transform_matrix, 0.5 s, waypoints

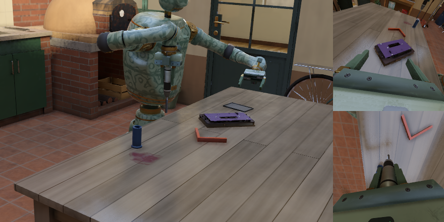R 406 -473 271, 0 0 -100, 95 31 0, 31. L 551 139 160, 14 -90 -41, -99 -16 0, 105. Base. Camera 1324 -1947 692, -50 81 -30, 84 54 5
right matrix: -0.307 0.952 0.002 0.406 0.952 0.307 0.003 -0.473 0.003 0.003 -1.000 0.271; gripper: 0.031
left matrix: 0.066 -0.988 0.143 0.551 -0.405 -0.157 -0.901 0.139 0.912 0.002 -0.410 0.160; gripper: 0.105
base: 0.000 0.000 0.000

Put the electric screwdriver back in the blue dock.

right matrix: 0.353 0.936 -0.002 0.377 0.936 -0.353 -0.001 -0.546 -0.002 -0.001 -1.000 0.273; gripper: 0.021
left matrix: 0.067 -0.987 0.143 0.551 -0.405 -0.158 -0.901 0.139 0.912 0.002 -0.410 0.160
